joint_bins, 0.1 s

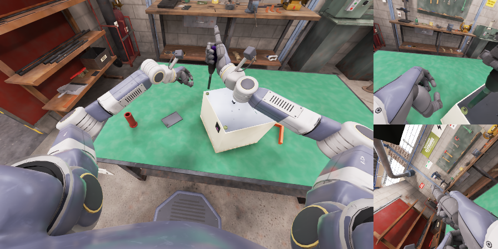R joints 36 77 -86 93 149 19 13, 618 27 1163, 26 96 11, 95 -28 16, 0, tips 65 95 80, 22 35 63, 6 31 58, -11 28 52, -28 41 70. L joints 35 70 -72 84 58 -49 71, 643 45 988, 13 -71 -69, -98 -18 0, 6, tips 18 -32 107, 18 -62 108, 6 -44 74, -10 -40 66, -21 -39 60. Torso joints 529. Base. Camera 107 9 1379, 57 7 -82, 13 -99 0

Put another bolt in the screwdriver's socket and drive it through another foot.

129 126 129 129 127 127 128 0 128 128 128 128 128 128 128 128 128 128 128 128 128 128 128 128 128 128 129 128 127 129 16 128 128 128 128 128 128 128 128 128 128 128 128 128 128 128 128 128 128 128
